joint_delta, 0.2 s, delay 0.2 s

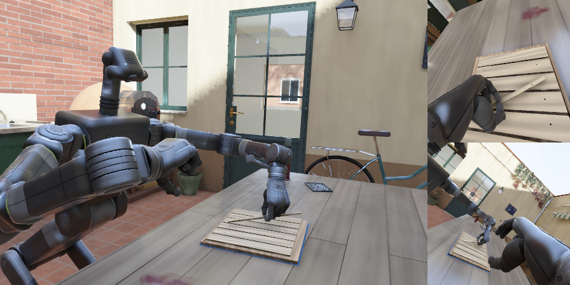R joints 74 53 -35 72 143 -88 -64, 517 -255 1030, 0 71 -71, 0 71 71, 51, tips 15 14 124, 24 80 125, 6 79 125, -10 40 66, -22 39 59. L joints 88 41 -78 76 99 -73 -21, 564 189 800, -28 9 -96, -52 82 23, 0, tips 18 -35 107, 19 -55 108, 6 -45 63, -10 -43 56, -22 -42 51. Torso joints 181. Base. Camera 869 -807 1198, -45 88 -14, 89 46 3

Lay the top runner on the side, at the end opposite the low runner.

R496499499499500500496500m500500500r500500500l500500500 L519321474385501445445501t501494497i501507496m500501501r500500500l500500500 T502 B500500500
